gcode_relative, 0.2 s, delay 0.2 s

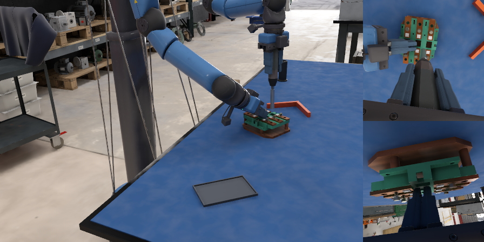R 489 -63 64, 35 71 -61, -90 43 -1, 4. L 508 -29 217, 3 -2 -100, 49 87 0, 31. Base. Camera 852 -1228 559, -47 79 -39, 87 49 -6

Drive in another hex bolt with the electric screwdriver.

T1 G91 G1 X0.0 Y0.0 Z0.0 A0.0 B0.0 C0.0 S7.0
T2 G91 G1 X10.8 Y-0.8 Z-2.5 A0.4 B0.5 C-0.1 S0.4
